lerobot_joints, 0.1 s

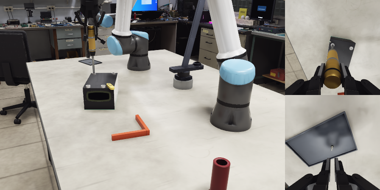R joints -75 -10 149 143 76 -68, 321 -661 64, 24 -2 -97, 10 99 1, 8. L joints 41 18 75 93 90 -63, 442 -91 306, 0 0 -100, -97 25 0, 30. Camera 755 1112 471, -40 -84 -36, -91 42 1
{"right_j1.pos": -75.0, "right_j2.pos": -10.3, "right_j3.pos": 148.7, "right_j4.pos": 143.5, "right_j5.pos": 76.5, "right_j6.pos": -68.5, "right_grip.pos": 9, "left_j1.pos": 41.2, "left_j2.pos": 18.3, "left_j3.pos": 74.7, "left_j4.pos": 92.8, "left_j5.pos": 90.2, "left_j6.pos": -63.0, "left_grip.pos": 35}

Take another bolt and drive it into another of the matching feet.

{"right_j1.pos": -73.9, "right_j2.pos": -9.0, "right_j3.pos": 149.6, "right_j4.pos": 147.3, "right_j5.pos": 77.8, "right_j6.pos": -61.3, "right_grip.pos": 11, "left_j1.pos": 41.2, "left_j2.pos": 18.3, "left_j3.pos": 75.1, "left_j4.pos": 93.3, "left_j5.pos": 90.2, "left_j6.pos": -63.0, "left_grip.pos": 0}
